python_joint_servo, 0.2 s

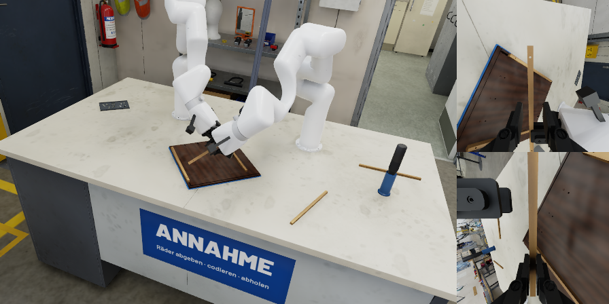R joints 87 3 -49 141 93 27 -31, 421 -2 129, 18 68 -71, -19 -69 -70, 9. L joints 22 20 -4 112 56 60 -31, 519 25 153, -18 -68 -71, -19 -68 70, 30. Camera 1533 415 805, -81 -26 -52, -35 93 7
right.servo_j([1.510, 0.052, -0.859, 2.463, 1.632, 0.479, -0.539])
right.gripper.move(0.009)
left.servo_j([0.387, 0.351, -0.070, 1.948, 0.979, 1.053, -0.545])
left.gripper.move(0.030)

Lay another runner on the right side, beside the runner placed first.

right.servo_j([1.511, 0.057, -0.855, 2.458, 1.642, 0.478, -0.543])
right.gripper.move(0.000)
left.servo_j([0.383, 0.350, -0.071, 1.948, 0.976, 1.064, -0.548])
